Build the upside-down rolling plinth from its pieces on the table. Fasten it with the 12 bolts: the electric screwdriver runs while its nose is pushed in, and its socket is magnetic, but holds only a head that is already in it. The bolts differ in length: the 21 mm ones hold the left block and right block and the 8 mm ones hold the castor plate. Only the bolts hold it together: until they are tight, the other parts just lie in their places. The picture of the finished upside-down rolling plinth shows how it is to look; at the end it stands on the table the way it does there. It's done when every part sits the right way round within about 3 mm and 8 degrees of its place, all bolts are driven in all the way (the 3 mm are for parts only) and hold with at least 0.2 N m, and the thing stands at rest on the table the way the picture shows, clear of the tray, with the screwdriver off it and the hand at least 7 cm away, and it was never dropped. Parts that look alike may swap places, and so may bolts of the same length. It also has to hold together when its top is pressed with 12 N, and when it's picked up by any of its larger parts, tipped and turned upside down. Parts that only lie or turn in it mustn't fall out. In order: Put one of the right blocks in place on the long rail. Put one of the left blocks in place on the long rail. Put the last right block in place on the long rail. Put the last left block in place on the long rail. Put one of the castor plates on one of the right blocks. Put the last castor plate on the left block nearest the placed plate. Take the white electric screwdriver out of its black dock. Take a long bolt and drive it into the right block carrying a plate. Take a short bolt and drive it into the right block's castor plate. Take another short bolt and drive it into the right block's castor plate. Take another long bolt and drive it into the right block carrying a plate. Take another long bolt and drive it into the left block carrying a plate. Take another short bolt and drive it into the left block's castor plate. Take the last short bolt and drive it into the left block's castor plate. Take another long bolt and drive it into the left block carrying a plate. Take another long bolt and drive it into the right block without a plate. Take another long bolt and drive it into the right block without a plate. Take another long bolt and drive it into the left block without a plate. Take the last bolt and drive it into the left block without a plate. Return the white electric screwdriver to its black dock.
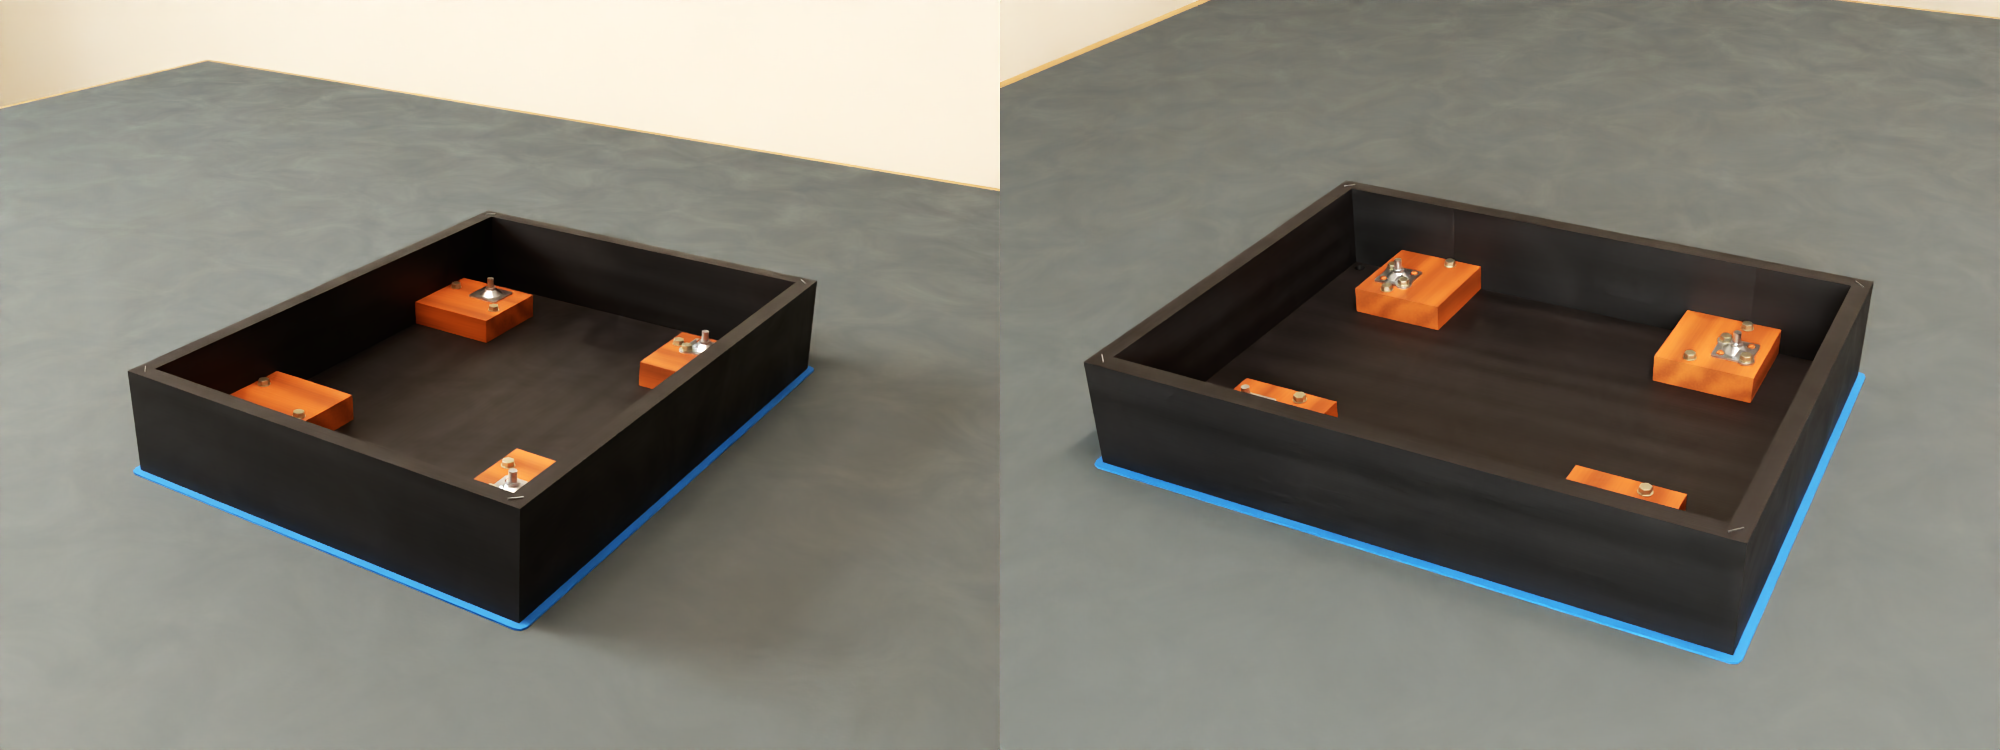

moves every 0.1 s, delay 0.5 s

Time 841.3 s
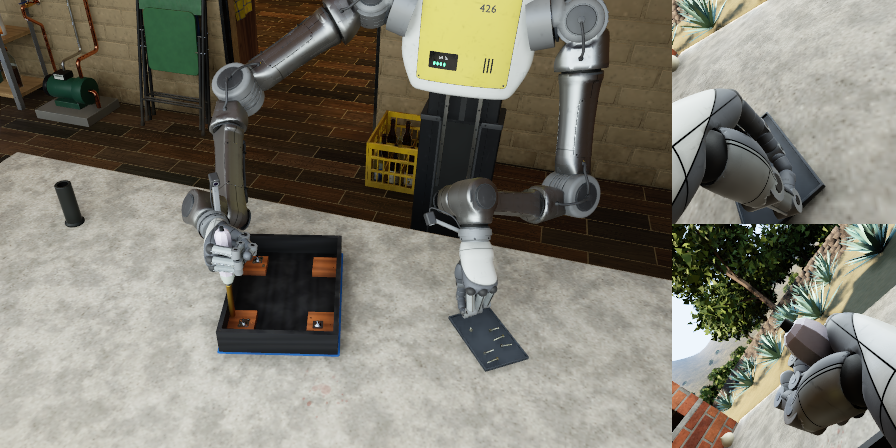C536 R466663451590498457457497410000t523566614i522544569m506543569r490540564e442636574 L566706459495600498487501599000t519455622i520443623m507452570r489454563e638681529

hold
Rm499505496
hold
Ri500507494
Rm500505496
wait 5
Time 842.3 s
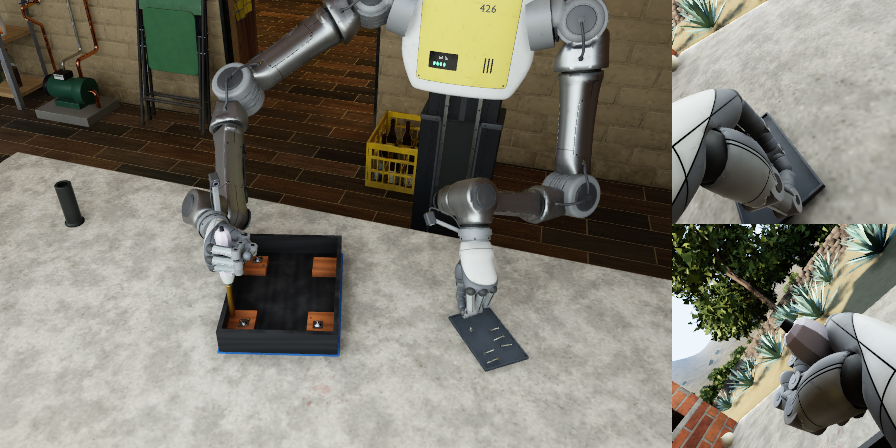C536 R466663451590498457457497410000t523566614i522544569m505544569r489540564e442636574 L566706459495600498487501599000t519455622i520443623m507452570r489454563e638681529

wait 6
Ri501506493
hold
R500502501 L501498500
R498496502 L501490502501502498500
R498487503 L500483503501505495500
R501474502 L497484502500513489500
R508462501499499500500m501505496r499507493 L494488502499521484500e503486472
R524464504500495501500 L495492503498525481500
R540472507500491500500 L496493503496526480500
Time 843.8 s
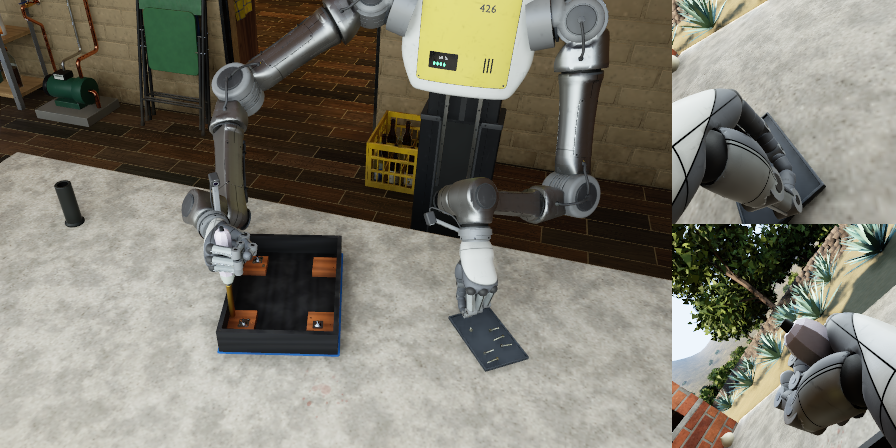C536 R465662451590498457457497410000t523566614i522544569m506544569r489540564e441636575 L566705459496600499488500599000t519455622i520443623m507452570r489454563e637681529

R549481507499489500500 L495494503494525481500
R552487507499488501500 L495495503493525482500
R553489508500487501500 L496495505491525483500t500496499i501503499
R554488509500487501500 L497495505490525484500e513485482
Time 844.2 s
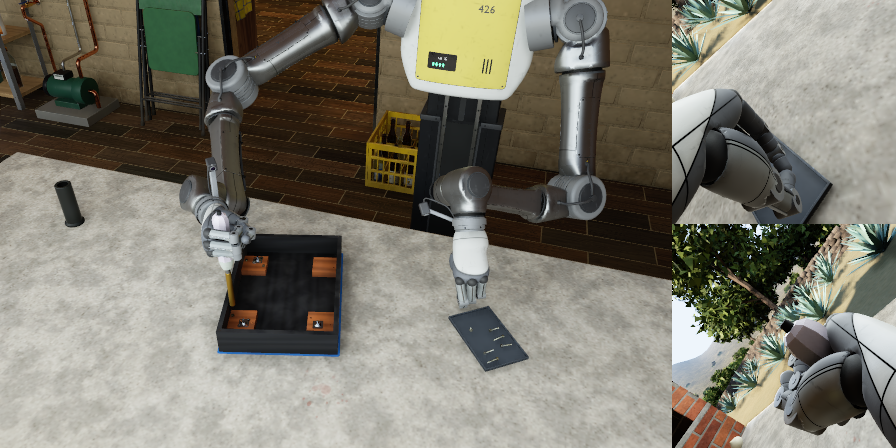C536 R469651452591496460460497409000t523566614i522544569m506544569r489540564e438631578 L565700460517598496515502599000t519455622i520443623m507452570r489454563e638676519

R555487509500487501500m499504496 L498495505488525485500t500496498
R556487508500487501500 L498496506487525486500t500496498
R555487508500488501500 L498496506485525488500t500496498i500504498
R555486509500488501500 L499496505484525489500t500496498
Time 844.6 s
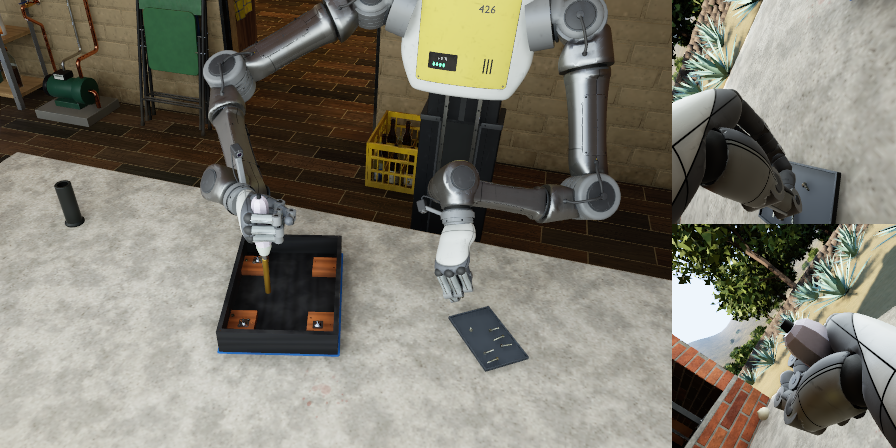C536 R490645455597496476475497403000t523566614i522544569m506544569r489540564e438628575 L564697460539589474551503586000t519455622i520443623m507452570r489454563e641670511

R556487510500487501500 L498496505483525491500t500496498e524482487
R556488509500487502500i501507494 L496498505482525493500t500496498
R556487508500487502500 L488501507481526495500t500496498
R554487508500488501500 L479505509481526496500t500496498
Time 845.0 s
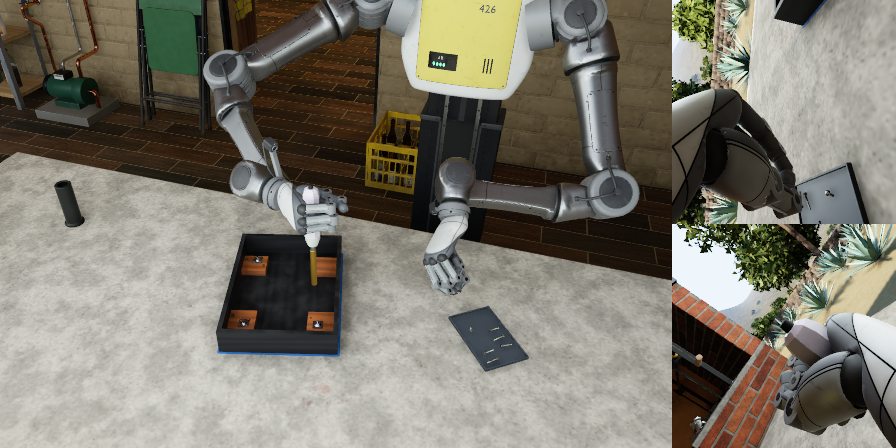C536 R513640459600495493493497400000t523566614i522544569m506543569r489540564e440626568 L562694460541571443579503561000t519455622i520443623m507452570r489454563e648664505

R552488508499488501500 L468509509482525497500t500496498e494494491
R549489507499489501500m501505496 L463511507484522499500t500496498
R539491505500491501500 L474507495490514500500t500496498
R527493504500494501500 L490503486t500496498e494492491
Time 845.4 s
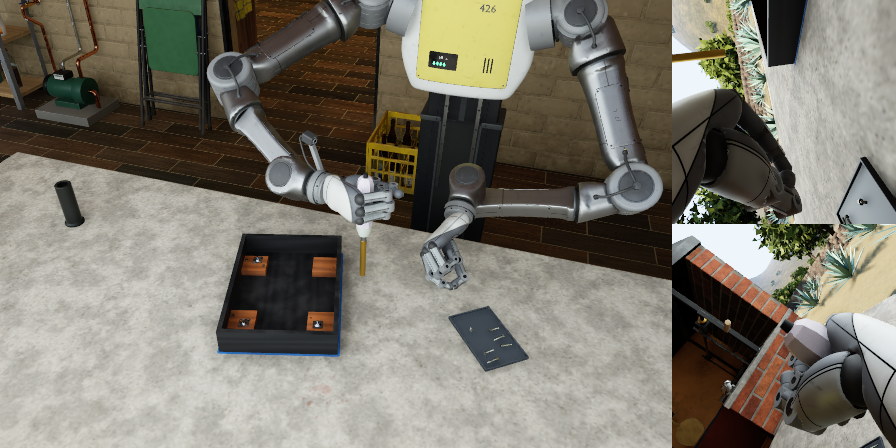C536 R537635463599496512512497401000t523566614i522545569m506544569r489540564e444624557 L558692461521547414596504526000t519455622i520444623m507452570r489454563e656658500

R514496503 L498500489500502501500t500496498
R505498502 L500499497t500496498
Lt500496498
Ri500506494r500507493 Lt500496498
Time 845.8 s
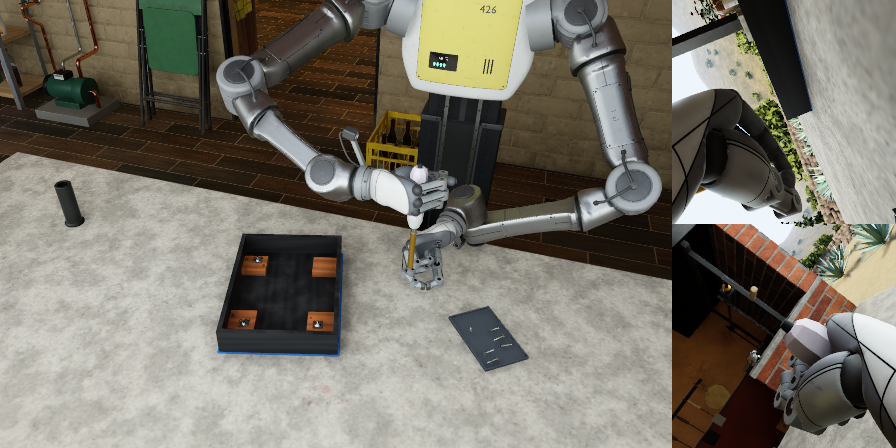C536 R555631466596495526526497404000t523566614i522545569m506544569r489540564e449622548 L545695463497527404600503498000t519455622i520444623m507452570r489454563e654657498

Lt500496498
Rm499504496 Lt500496498
Lt500496498
R500498501499500501500 Lt500496498
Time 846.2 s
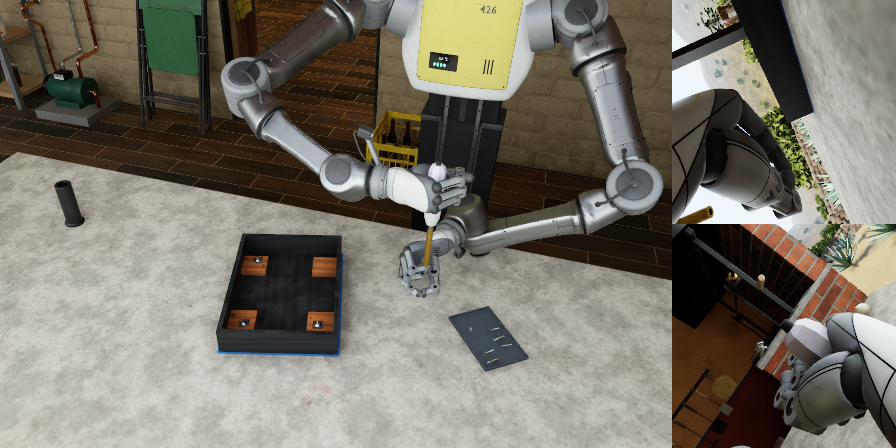C536 R560630467595496530530497405000t523566614i522545569m506544569r489540564e453621544 L544695459494525403600504495000t519455622i520444623m507452570r489454563e652655496

Lt500496498
Lt500496498
Lt500496498
Lt500496498
Ri501506493 Lt500496498
Rm501504495 Lt500496498
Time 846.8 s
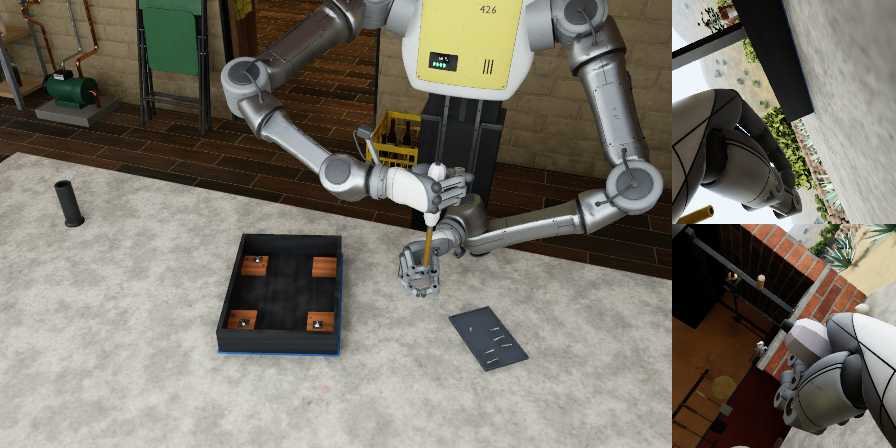C536 R560630467595496530530497405000t523566614i522545569m505544569r490540564e452621544 L544695459494526404600504495000t519455622i520444623m507452570r489454563e653655496

Lt500496498
hold
hold
Rm500505496r499507493 Li500503499
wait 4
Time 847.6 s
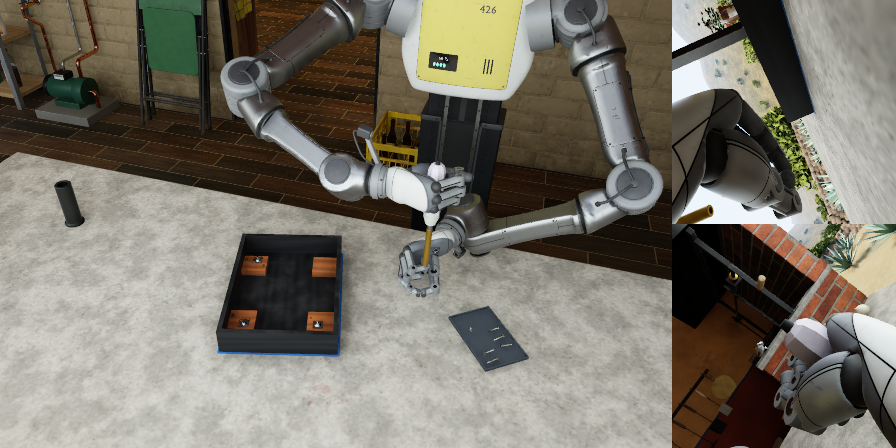C536 R560630467595496530530497405000t523566614i522544569m506543569r490540564e452621544 L544695459494526404600504495000t519456622i520444623m507452570r489454563e653655496

hold
hold
hold
hold
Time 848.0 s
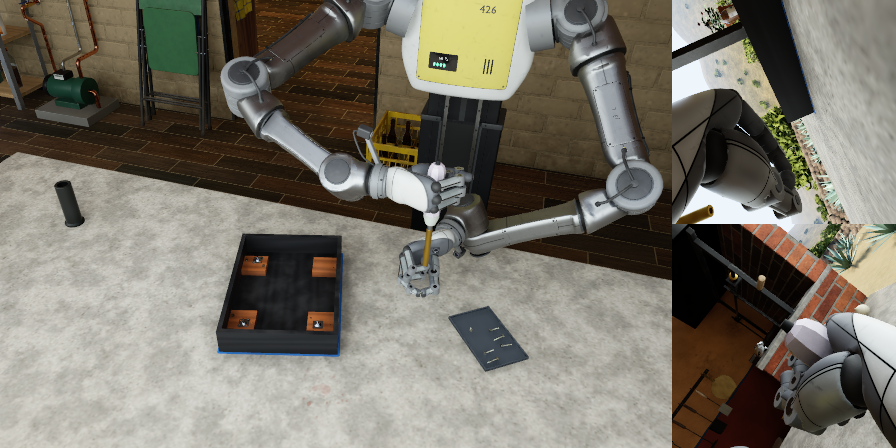C536 R560630467595496530530497405000t523566614i522544569m506543569r489540564e452621544 L544695459494526404600504495000t519456622i520444623m507452570r489454563e653655496

Rm499505496
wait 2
Ri501507494 Lt500496499i501503498
Lt500496499
Lt500496499
Rm500505496
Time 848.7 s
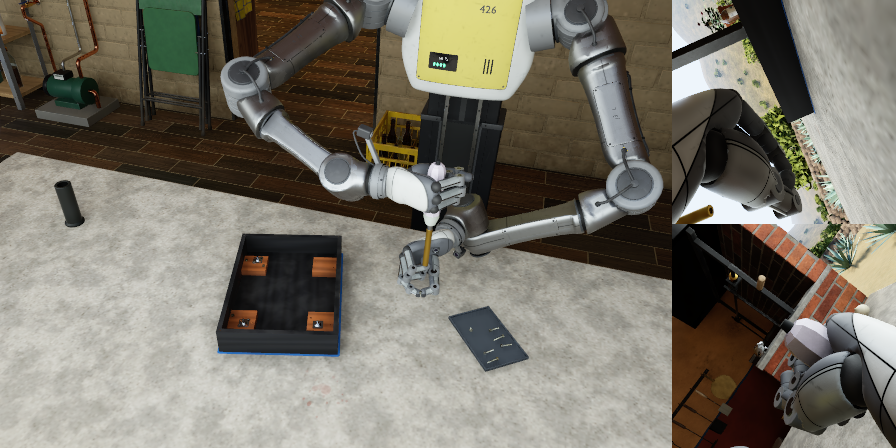C536 R560630467595496530530497405000t523566614i522544569m506543569r489540564e452621544 L544695459494526404600504495000t519455622i520444624m507452570r489454563e653655496

hold
hold
Rm501504496
hold
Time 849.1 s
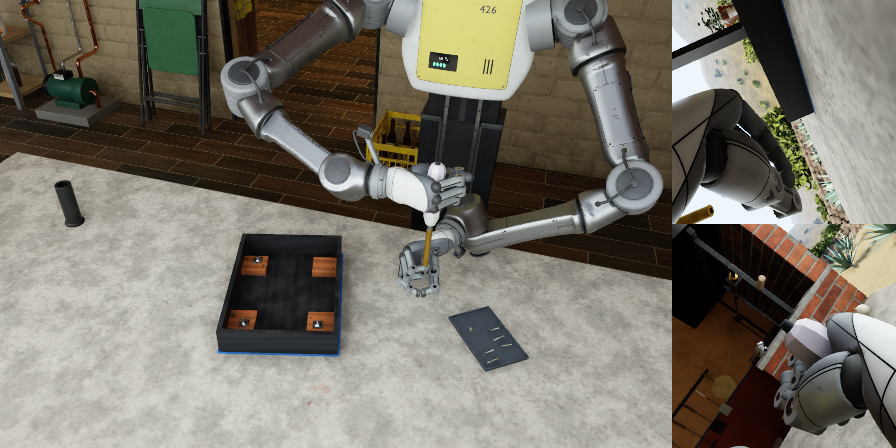C536 R560630467595496530530497405000t523566614i522545569m505544569r489540564e452621544 L544695459494526404600504495000t519455622i520443623m507452570r489454563e653655496

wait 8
Rm499505496
hold
hold
hold
Ri500506493
hold
hold
Rm501504496r500507494
hold
hold
hold
hold
hold
Ri501506494r499507493
hold
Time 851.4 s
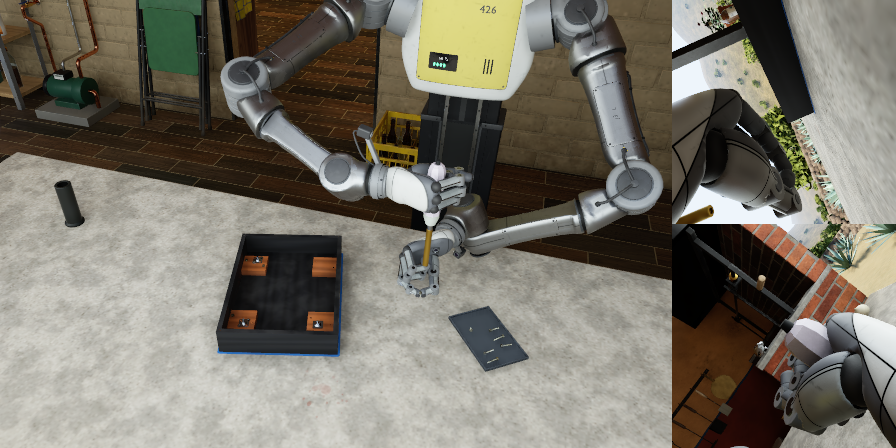C536 R560630467595496530530497405000t523566614i522544569m506544569r489540564e452621544 L544695459494526404600504495000t519455622i520443623m507452570r489454563e653655496

hold
hold
Rm499504496
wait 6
Rm501504496
hold
hold
hold
hold
hold
Li500504498
hold
hold
hold
Rm499504496
hold
hold
hold
hold
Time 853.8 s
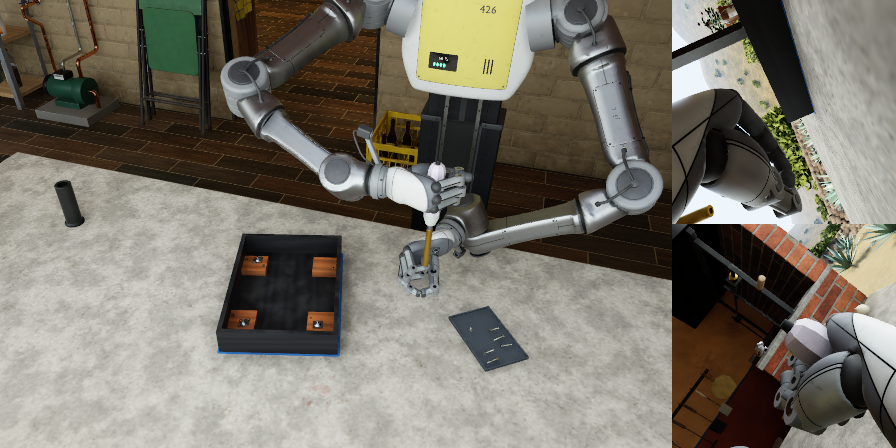C536 R560630467595496530530497405000t523566614i522544569m506544569r489540564e452621544 L544695459494526404600504495000t519455622i520444623m507452570r489454563e653655496

hold
hold
Rm501504496
hold
hold
hold
hold
hold
hold
hold
hold
hold
Rm499504496
hold
hold
hold
hold
hold
hold
Rm501505496
hold
hold
hold
hold
hold
hold
hold
hold
Rm499504496
hold
hold
hold
hold
hold
hold
Rm501504496
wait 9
Rm499504496
L500498501500499500500
L499493500500493501500
L499487500501487501500
L498482500502482501500
L498479501502478501500e469514509
L498477501502476501500
Rm501504496 L497478500502477500500
L498481500502480500500
R501499501 L499485501501484500500
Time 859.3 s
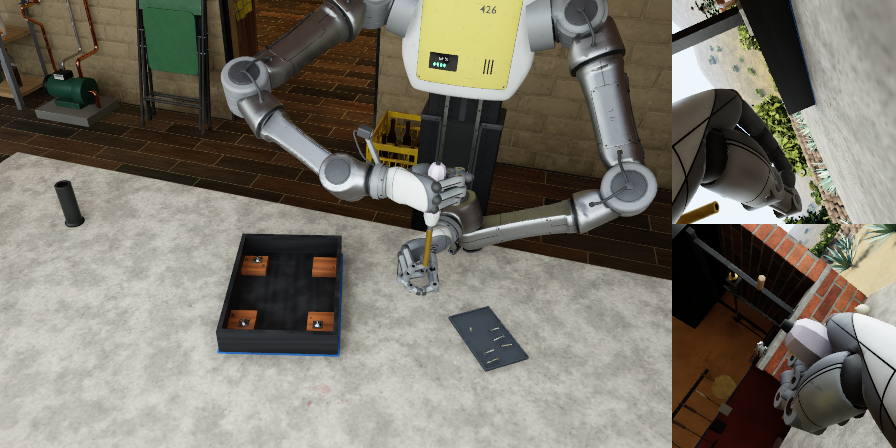C536 R560630467595496530530497405000t523566614i522544569m505544569r489540564e452621544 L544692459506527404600505507000t519455622i520444623m507452570r489454563e647659498

L500491502500491500500
L500496502
hold
hold
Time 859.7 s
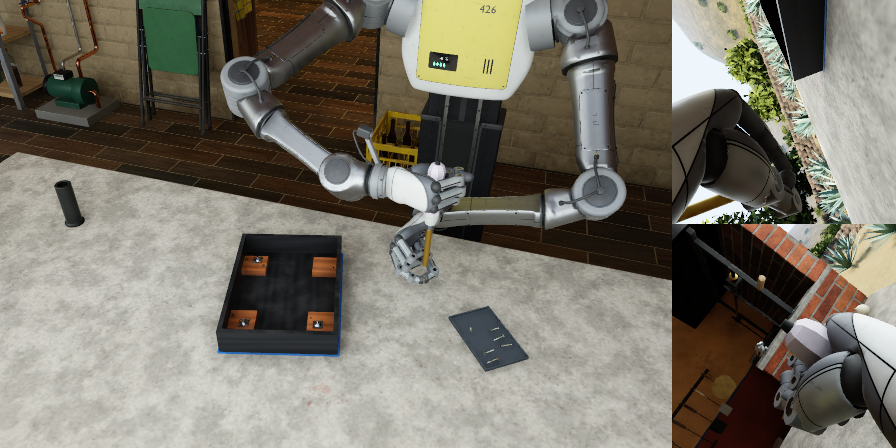C536 R560630467595496530530497405000t523566614i522544569m506544569r489540564e453621544 L544684458536530412592505539000t519455622i520444623m507452570r489454563e633664503

hold
hold
hold
hold
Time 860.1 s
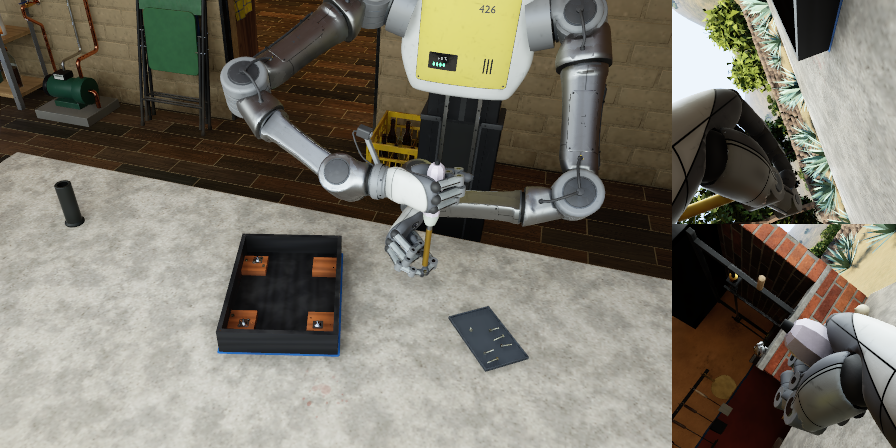C536 R560630467595496530530497405000t523566614i522544569m506544569r489540564e453621544 L544681459545531416587505549000t519455622i520444623m507452570r489454563e628665504

Rm499504496
hold
hold
hold
hold
hold
hold
Rm501504496
hold
hold
hold
hold
hold
hold
hold
hold
hold
Rm499504497
hold
Ri501506493
hold
hold
hold
hold
Rm501504496
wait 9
Rm499504496
hold
hold
Ri500507494
Rm500504496
hold
hold
hold
hold
Rm501504496
Ri501506494
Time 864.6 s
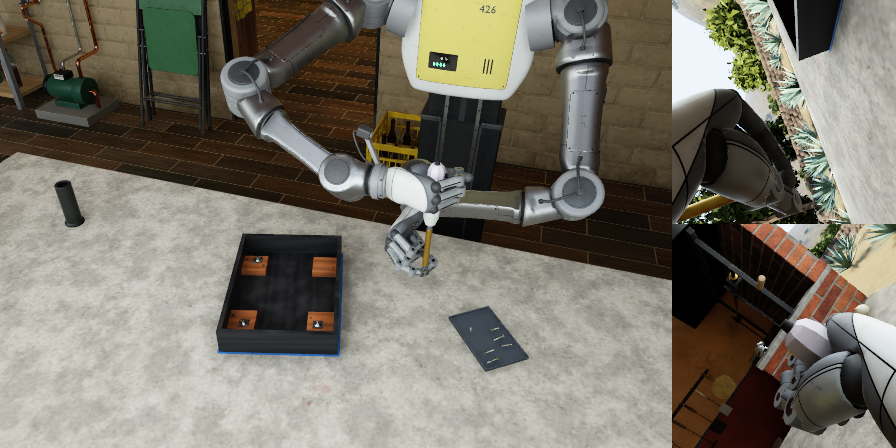C536 R560630467595496530530497405000t523566614i522545569m506544569r489540564e453621544 L544681459545531416587505549000t519455622i520444623m507452570r489454563e628665504

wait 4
Rm500504496
hold
hold
Ri501506493
L501498501500499501500
L500496501501496501500
L499495501501494501500
Rm499504496 L498493502501496501500
L500492501
L501492501500499500500
L501494501
Li501503498
Rm500504496
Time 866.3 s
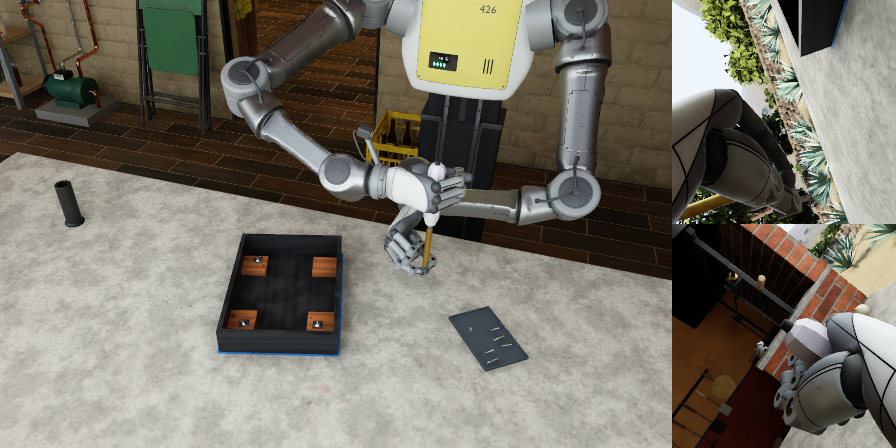C536 R560630467595496530530497405000t523566614i522544569m506544569r489540564e453621544 L544680459549532419585505553000t519455622i520444623m507452570r489454563e626665505

hold
L501500501
L501504501
Rm501504496 L501507500e501499499
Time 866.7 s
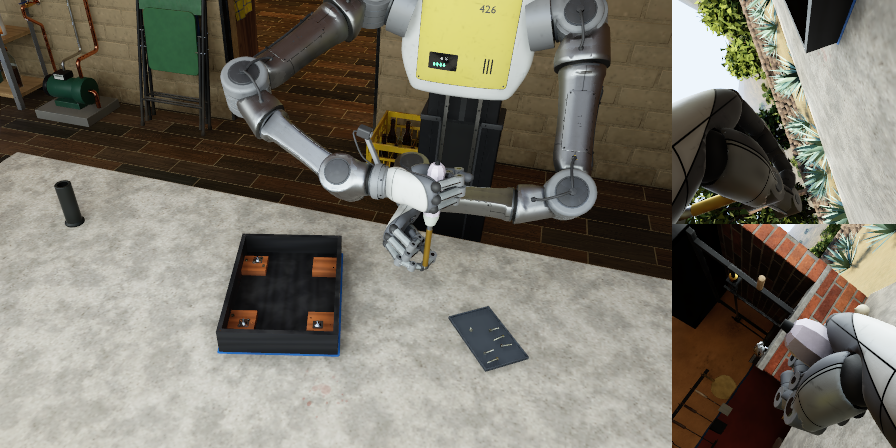C536 R560630467595496530530497405000t523566614i522544569m505544569r489540564e453621544 L544677459550533420584505555000t519455622i520444623m507452570r489454563e624665505

L502508500
L502507500i500503499
hold
L500496501
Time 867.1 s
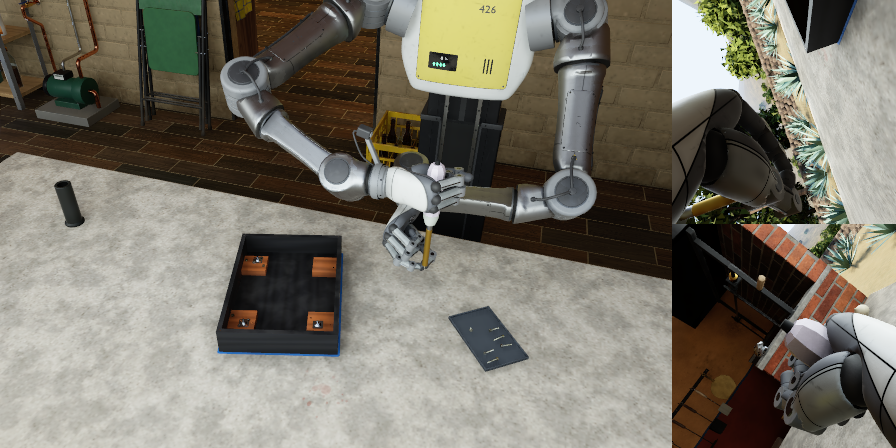C536 R560630467595496530530497405000t523566614i522544569m505543569r489540564e453621544 L544677459550533420584505555000t519455622i520444623m507452570r489454563e624665505

hold
hold
Ri500507494
Rm500504496
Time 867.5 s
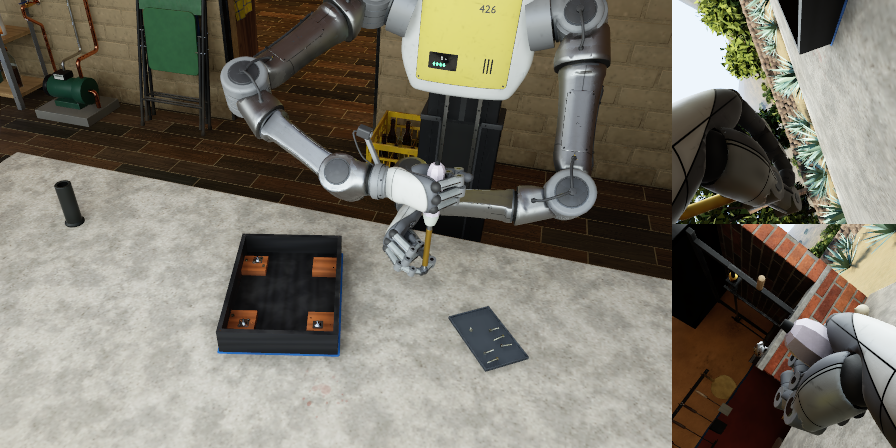C536 R560630467595496530530497405000t523566614i522544569m506543569r489540564e453621544 L544681459550533420583505555000t519454622i520445622m507452570r489454563e625665505

hold
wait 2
Rm499504497
Ri501506494
hold
